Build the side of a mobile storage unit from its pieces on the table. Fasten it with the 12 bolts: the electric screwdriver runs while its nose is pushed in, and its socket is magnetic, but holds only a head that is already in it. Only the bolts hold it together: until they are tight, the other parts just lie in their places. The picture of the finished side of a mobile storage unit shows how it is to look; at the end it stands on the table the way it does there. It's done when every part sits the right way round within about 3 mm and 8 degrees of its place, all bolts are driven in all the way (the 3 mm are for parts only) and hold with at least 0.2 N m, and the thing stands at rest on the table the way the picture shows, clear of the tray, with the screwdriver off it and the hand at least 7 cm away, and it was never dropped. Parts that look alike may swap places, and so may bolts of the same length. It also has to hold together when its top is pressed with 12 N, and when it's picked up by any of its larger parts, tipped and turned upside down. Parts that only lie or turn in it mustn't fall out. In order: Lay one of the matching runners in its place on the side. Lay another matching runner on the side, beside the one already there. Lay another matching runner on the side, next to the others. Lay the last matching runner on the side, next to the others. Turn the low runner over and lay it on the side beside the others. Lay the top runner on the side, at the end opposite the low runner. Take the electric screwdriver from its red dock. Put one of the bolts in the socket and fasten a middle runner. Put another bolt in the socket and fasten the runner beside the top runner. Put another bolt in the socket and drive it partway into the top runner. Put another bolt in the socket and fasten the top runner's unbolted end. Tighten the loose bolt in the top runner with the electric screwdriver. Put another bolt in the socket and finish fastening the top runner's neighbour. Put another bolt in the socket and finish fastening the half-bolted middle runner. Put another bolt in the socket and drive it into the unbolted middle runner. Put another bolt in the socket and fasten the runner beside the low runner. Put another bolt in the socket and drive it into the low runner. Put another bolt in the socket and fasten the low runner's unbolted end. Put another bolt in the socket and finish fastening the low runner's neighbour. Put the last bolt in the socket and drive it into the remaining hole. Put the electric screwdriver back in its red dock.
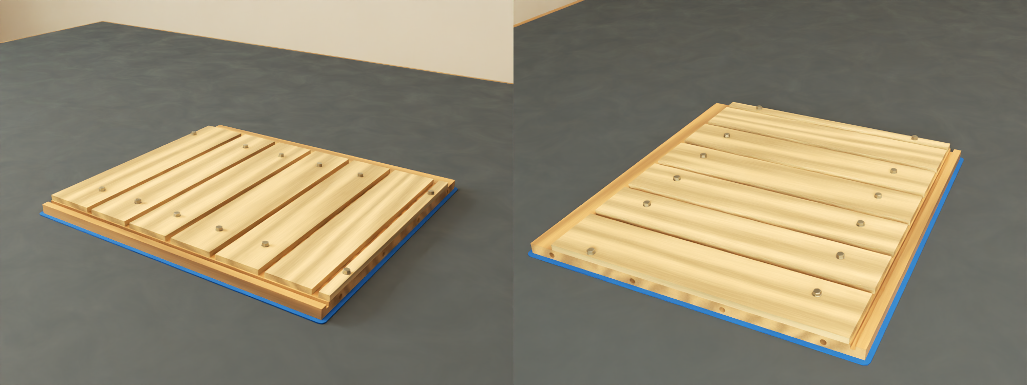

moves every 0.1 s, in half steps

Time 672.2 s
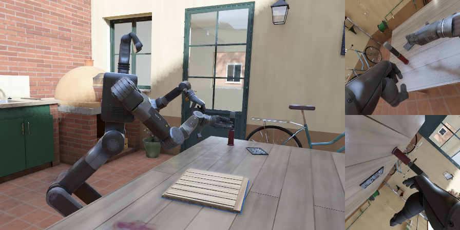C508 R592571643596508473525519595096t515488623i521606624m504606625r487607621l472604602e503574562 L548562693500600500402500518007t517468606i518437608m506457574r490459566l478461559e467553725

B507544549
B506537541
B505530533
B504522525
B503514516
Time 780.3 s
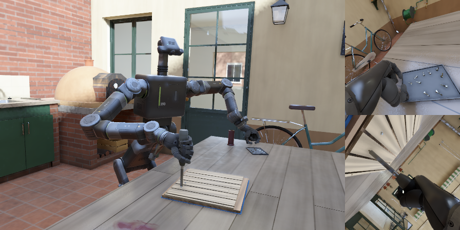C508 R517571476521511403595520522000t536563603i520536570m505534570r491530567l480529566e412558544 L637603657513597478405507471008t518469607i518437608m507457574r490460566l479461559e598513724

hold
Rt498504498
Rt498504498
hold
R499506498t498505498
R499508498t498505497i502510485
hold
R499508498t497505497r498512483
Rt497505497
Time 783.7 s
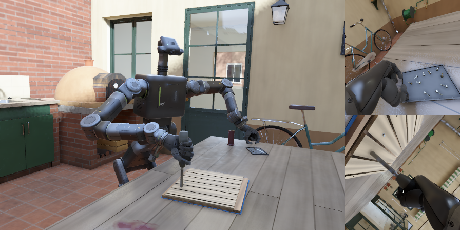C508 R517572475521511403595520523000t535564602i520536570m505534570r491530567l479528566e412559544 L637603657513597478405507471008t518469607i518437608m507457574r490460566l479461559e598513724

hold
hold
Rt498505497
R499510498t497506497
hold
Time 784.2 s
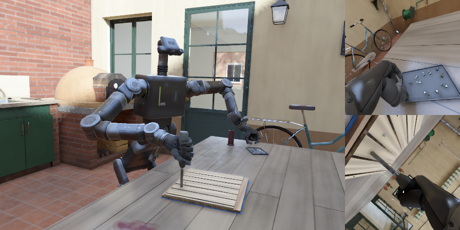C508 R517573475521511403595520523000t535564602i520536570m505534570r491530567l479528566e412559544 L637603657513597478405507471008t518469607i518437608m507457574r490460566l479461559e598513724

hold
hold
R499510498
Rt497507496
hold
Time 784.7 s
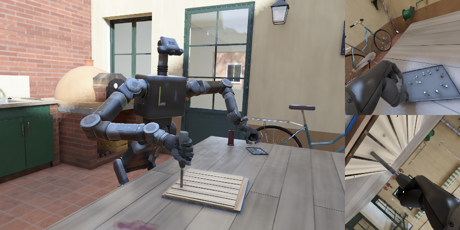C508 R517573475521511403595520523000t535564603i520536570m505534570r491530567l479528566e412559544 L637603657513597478405507471008t518469607i518437608m507457574r490460566l479461559e598513724

hold
R499510498t498507495
hold
Rl499512481
hold
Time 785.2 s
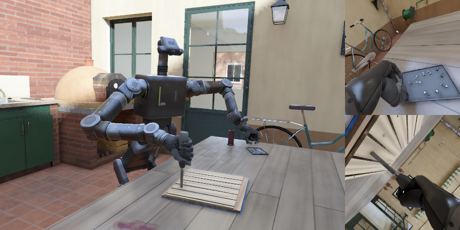C508 R517573476521511403595520523000t535565602i520536571m505534571r491530567l479528566e412559544 L637603657513597478405507471008t518469607i518437608m507457574r490460566l479461559e598513724

hold
R499510498
hold
Rt497507495l498512481
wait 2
R498504501
R499494503
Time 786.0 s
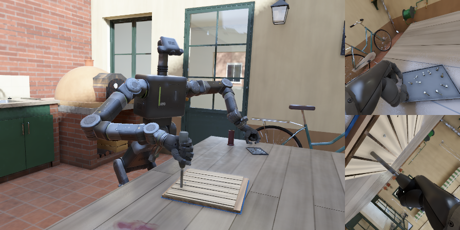C508 R517573476521511403595520523000t534565601i520536571m505534570r491530567l479528566e412559544 L637603657513597478405507471008t518469607i518437608m507457574r490460566l479461559e598513724

R497478504t498504498
R497462504t499501500
R497458504t500501500
hold
hold
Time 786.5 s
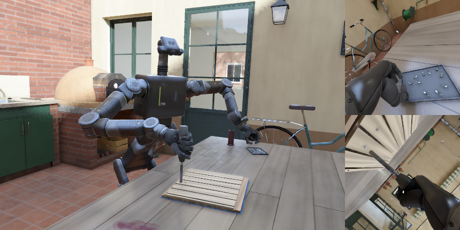C508 R516567476521510403595521522000t535564603i520536570m506534570r491530567l479528566e411556543 L637603657513597478405507471008t518469607i518437608m507457574r490460566l479461559e598513724

Rt498503499
hold
Rt498504498
R500496500
Rr498512482
Rt497505497
hold
hold
Rt497505497
Rt497506497
Rt498505497
Rt499502499
Rt500502499
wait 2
Rt498503498r499512482
Rt498504498
Rt498504497
hold
Rt497505497
hold
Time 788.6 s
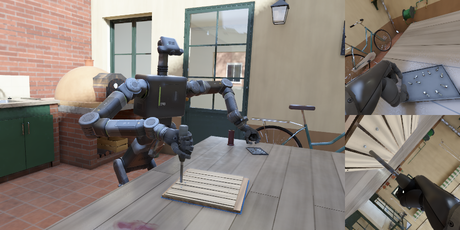C508 R516567476521510403595521522000t535564602i520536570m506534570r491530567l479528566e411556543 L637603657513597478405507471008t518469607i518437608m507457574r490460566l479461559e598513724

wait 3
Rt497505497
Rt497506497
Rt499503498
Rt500502499r499512483
Rt500501499
Rt499502499i502510484
hold
Rt498503499
hold
Rt499502499r498512483
hold
hold
Ri501510485
Rt498503499
Rt498504498
L503506492500510500500
Rt498504498 L509516482500526500500
Rt498505497 L508526480500530500500
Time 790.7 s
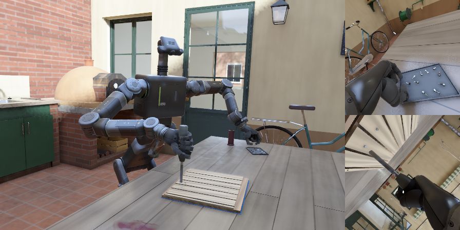C508 R516567476521510403595521522000t535563603i520536570m506534570r491530567l479528566e411556543 L637604656512597478403507476008t518469607i518437608m507457574r490460566l479461559e599513723

Rt497505497 L506528488502520499500
L502522495
Rl499513481 L499510498499502498500
Rt498505497
Rt498506497
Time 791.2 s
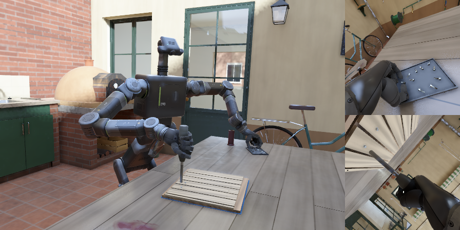C508 R516567476521510403595521522000t535564602i520536570m506534570r491530567l480529566e411556543 L639609653510597477401507488008t518469607i518437608m507457574r490460566l479461559e599516723

hold
Rl498512481
Rt498506496
hold
hold
Rt498507496l498512482
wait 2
Rt497507495
Rm499508487
Ri502510485r499512483 L500500500
L500502500
L499506498
Rm500508487 L499506498
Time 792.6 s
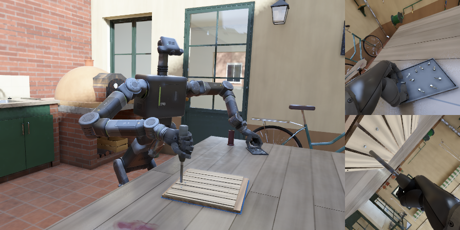C508 R516567476521510403595521522000t534565602i520536571m505534570r491530567l479528566e411556543 L639610653510597477401508488008t518469607i518437608m507457574r490460566l479461559e599517722

L498508501
Rt498507495 L498498501
hold
hold
hold
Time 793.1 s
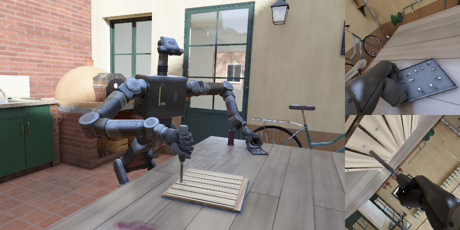C508 R516567476521510403595521522000t535565601i520536570m505534570r491530567l479528566e411556543 L639610653510597477401507488007t518469606i518437608m507457574r490460566l479461559e599517722

L500498500
Rt498507496
Lt500497500i500504500
L498500501t500495500i500505500
L498502501i501505500
Rm500508487 Li501505500
Ri503509484 Li501505500
Li500505500
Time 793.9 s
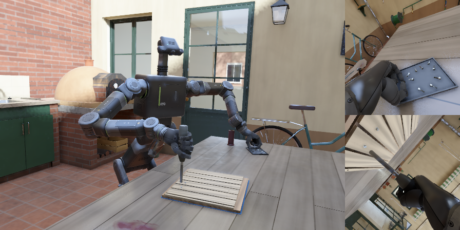C508 R516567476521510403595521522000t535565602i520536570m505534570r491530567l479528566e411556543 L638610653510597477401507488000t518464606i519444608m507457574r490460566l479461559e599517722

Rt498505497 Lt499498500i500505499
Rt499502499 Lt499497500
Rt499501500
Lt500497500i500501500
Ri502510484 Lt500499499i500502499
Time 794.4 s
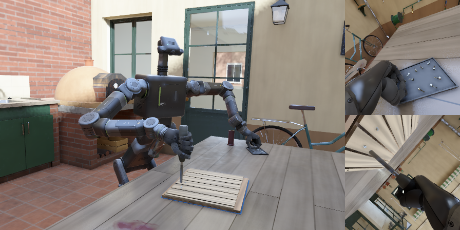C508 R516567476521510403595521522000t536563603i520536570m505534570r491530567l479528566e411556543 L638610653510597477401507488000t517461606i519448608m507457574r490460566l479461559e599517722

Lt501495497i501507496m500500497r500499498l500500498
Ri501510484 Lt501491494i502511493r500500497
Lt502489494i503511493m500500497r500500497l501500497
Lt502488494i503511493m500500497r500500497
Lm500500497r500500497l501499498
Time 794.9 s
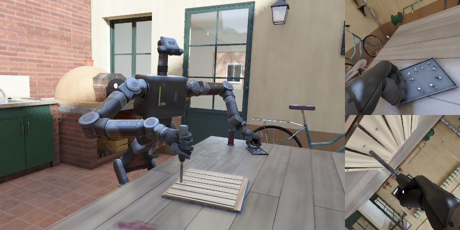C508 R516567476521510403595521522000t536563603i520536570m505534570r491530567l479528566e411556543 L638610653510597477401507488000t518461606i519449608m507457571r490460563l479461556e599517722

Rt498503498 Lm500500497r500500497l500500498
Rt498504498l499512481 Lm500500497r500500497l500500498
Rt498504497 Li503512492m500500497l500500498
Lm500500497r500499497l500499498
Rt498505497l498512481 Lm500500497l500499498
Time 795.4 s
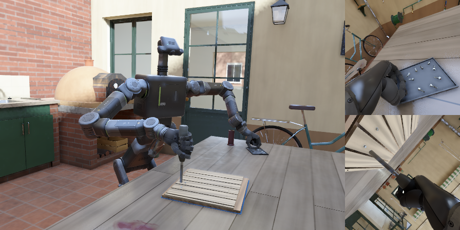C508 R516567476521510403595521522000t535564602i520536570m505534570r491530567l480529566e411556543 L638610653510597477401507488000t518461606i519449608m507457566r490460559l479460553e599517722

Ri501510485 Lm500499498l500499498
Rt497505497 Lm500499498r499499499
Ll500499499
Lm500499499r500499499
R510490506504500500500t498505497 L500488500r500499499
R524480517509500500500r498512483 L497472499501500502500
